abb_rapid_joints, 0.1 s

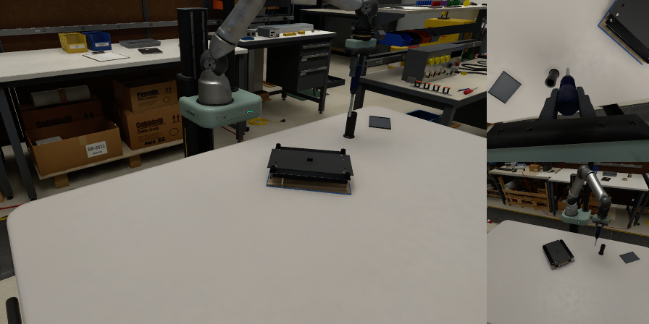R joints -39 29 -4 81 2 70 -138, 500 336 288, 0 0 -100, -12 -99 0, 29. Torso joints 495. Base. Camera 1289 -777 576, -71 53 -46, 60 80 1
MoveAbsJ [-38.8,29.0,-3.7,81.2,1.7,69.7,-138.4], vmax, fine, tool0;
g_MoveTo 28.6;
Set_torso [495.2];
Set_base [0.0,0.0,0.0];

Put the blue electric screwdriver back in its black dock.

MoveAbsJ [-41.5,28.7,-1.0,79.8,0.3,71.3,-140.3], vmax, fine, tool0;
g_MoveTo 0.2;
